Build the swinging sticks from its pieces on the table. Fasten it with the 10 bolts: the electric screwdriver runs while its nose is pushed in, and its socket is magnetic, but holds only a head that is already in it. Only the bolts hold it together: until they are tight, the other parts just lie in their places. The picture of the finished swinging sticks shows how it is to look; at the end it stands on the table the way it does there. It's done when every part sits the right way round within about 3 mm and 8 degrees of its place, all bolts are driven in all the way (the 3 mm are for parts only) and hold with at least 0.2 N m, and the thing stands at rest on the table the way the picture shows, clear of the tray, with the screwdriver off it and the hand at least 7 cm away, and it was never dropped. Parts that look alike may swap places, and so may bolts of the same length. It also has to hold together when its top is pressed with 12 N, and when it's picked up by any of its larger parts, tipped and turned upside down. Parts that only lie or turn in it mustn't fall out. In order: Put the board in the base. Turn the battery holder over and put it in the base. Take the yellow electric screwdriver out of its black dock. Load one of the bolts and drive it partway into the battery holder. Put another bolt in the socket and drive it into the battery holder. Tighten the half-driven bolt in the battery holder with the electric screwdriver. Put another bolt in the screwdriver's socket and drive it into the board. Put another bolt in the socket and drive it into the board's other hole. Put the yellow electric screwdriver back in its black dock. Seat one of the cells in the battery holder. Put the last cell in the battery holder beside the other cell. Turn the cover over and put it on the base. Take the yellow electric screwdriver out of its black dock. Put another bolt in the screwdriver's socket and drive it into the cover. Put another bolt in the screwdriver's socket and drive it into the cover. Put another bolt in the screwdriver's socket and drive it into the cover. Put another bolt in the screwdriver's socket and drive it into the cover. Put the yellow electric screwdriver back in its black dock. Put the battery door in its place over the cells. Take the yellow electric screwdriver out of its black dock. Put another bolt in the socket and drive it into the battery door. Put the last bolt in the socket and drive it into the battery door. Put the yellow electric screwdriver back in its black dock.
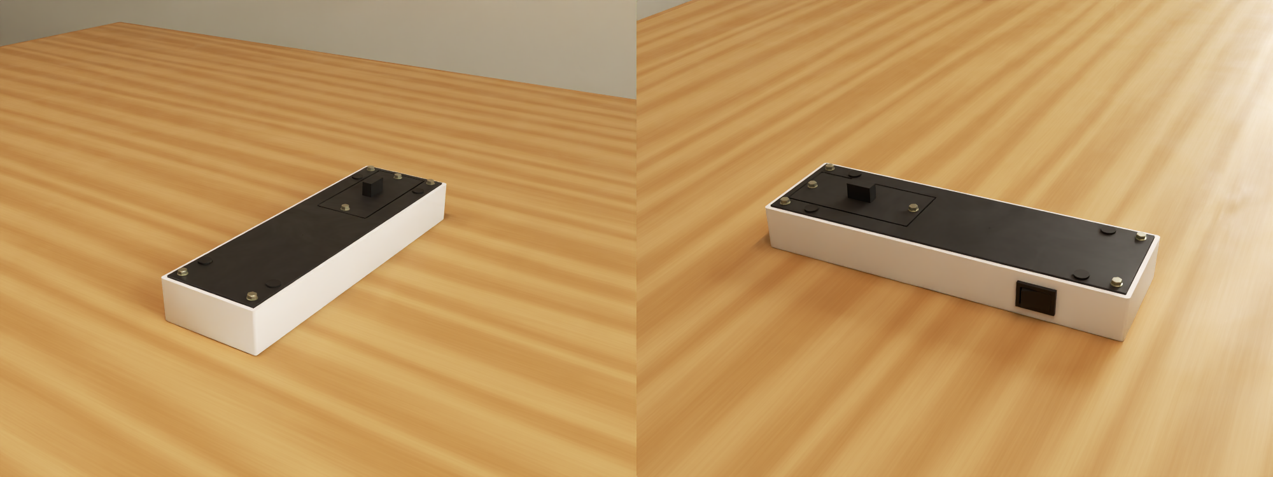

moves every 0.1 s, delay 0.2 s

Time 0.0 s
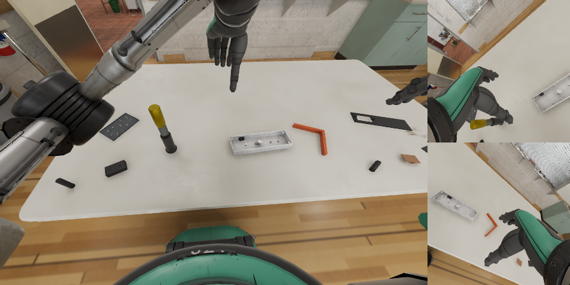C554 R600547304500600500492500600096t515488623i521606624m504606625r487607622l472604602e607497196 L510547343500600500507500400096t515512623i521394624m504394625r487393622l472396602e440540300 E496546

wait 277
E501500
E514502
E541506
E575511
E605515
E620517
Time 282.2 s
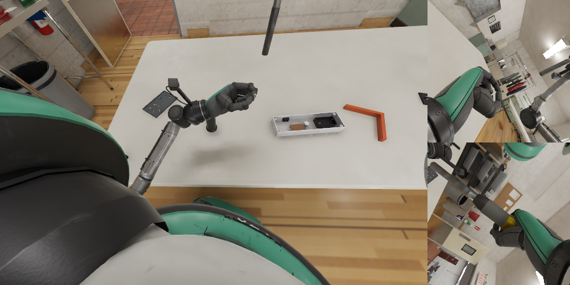C561 R517494332451507587413509451000t535562604i520536571m505534570r491530566l478529564e593549262 L526563318583474450448500414000t517461606i519448608m506456570r490460563l479461557e433596250 E526554

R498526500499493500500 L500499499499500497500
R497535500499492500500 L500500500499500497500e497500501
R497539499499491500500 L500500500499500497500t501499500
R498535499499492500500m500509487
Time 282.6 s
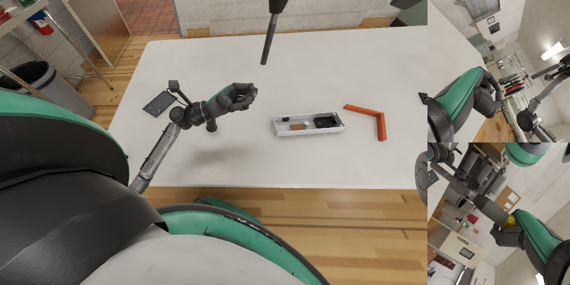C561 R516500332447507584416509446000t535562604i520536571m505534570r491530566l478529564e592554261 L526563318582471451449501414000t517461606i519448608m506456570r490460563l479461557e431596250 E526554

R498527499499495500500 L500499499
R499517499499497499500
R499510499
hold
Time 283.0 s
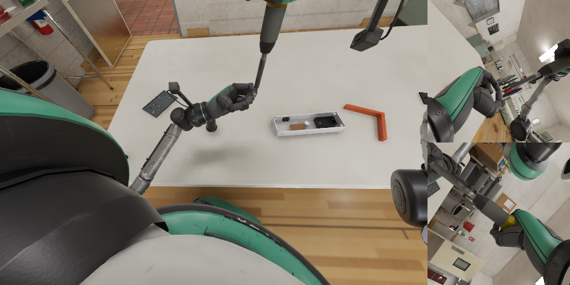C561 R515513331439506579422508438000t535562604i520536571m506535570r491530566l478529564e589563257 L526563318581468451449501414000t518461606i519448608m506456570r490460563l479461557e431596250 E526554

hold
Rr498511489
hold
hold
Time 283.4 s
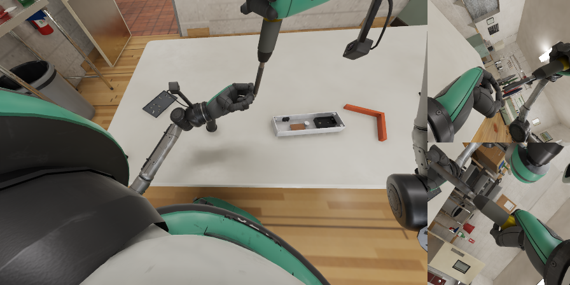C561 R515517331437507578423508437000t535562604i520536571m506535570r491530566l478529564e589565256 L526563318581468451449501414000t518461606i519448608m506456570r490460563l479461557e431596250 E526554

hold
Rl500510484
Rm499508486
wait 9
Rm500508486l499510484
hold
hold
Rr499511488
hold
hold
hold
hold
hold
Ri501508485
hold
Rm499508486
hold
hold
hold
R500500500
R500501499
R500501499r498511489
R500501499
R500501500
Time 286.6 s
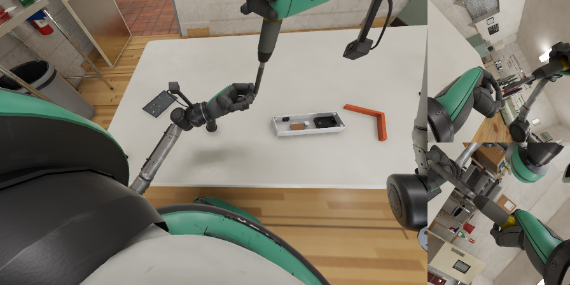C561 R515517331437507578423508437000t535562604i520536571m505535570r491530566l479529564e589565256 L526563318581468451449501414000t518461606i519448608m506456570r490460563l479461557e431596250 E526554

hold
R500500500
R500500499
R500501499
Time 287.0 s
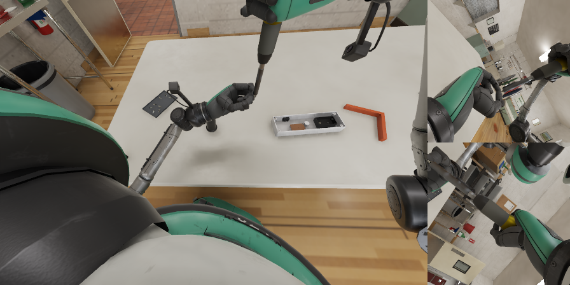C561 R515518331437507578423509437000t535562604i520536571m505535570r491530566l479529564e589565255 L526563318581468451449501414000t518461606i519448608m506456570r490460563l479461557e431596250 E526554

hold
R499500500
R499500500
R500501499m500508486
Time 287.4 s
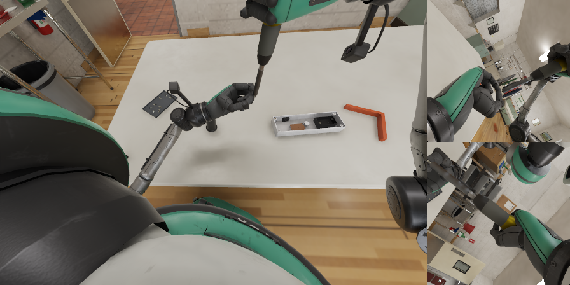C561 R515518331437507578423509437000t535562604i520536571m505535570r491530566l479529564e589565255 L526563318581468451449501414000t518461606i519448608m506456570r490460563l479461557e431596250 E526554

hold
hold
R500499500i501508486r499511489
L500499500
